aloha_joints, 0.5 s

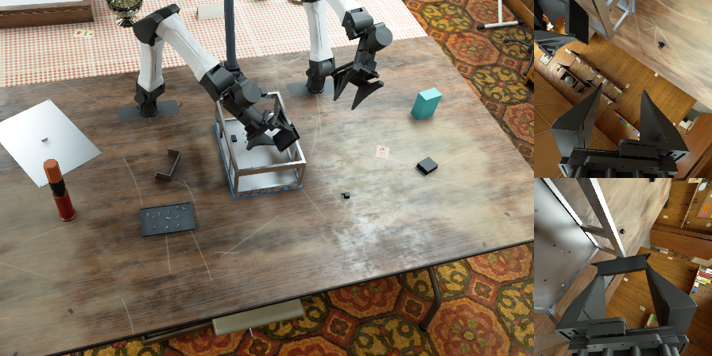R joints 36 8 109 8 76 63, 404 44 924, 51 66 -55, 9 60 80, 67. L joints -12 -30 126 28 51 8, 361 249 979, 76 -48 -43, 27 85 -46, 64. Camera 1401 -410 2071, -58 25 -78, 29 95 9
[-0.205, -0.516, 2.192, 0.485, 0.898, 0.143, 0.86, 0.622, 0.136, 1.896, 0.144, 1.328, 1.108, 0.89]

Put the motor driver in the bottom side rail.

[-0.205, -0.301, 1.888, 0.882, 1.125, 0.063, 0.86, 0.696, 0.187, 1.811, 0.304, 1.611, 0.940, 0.84]
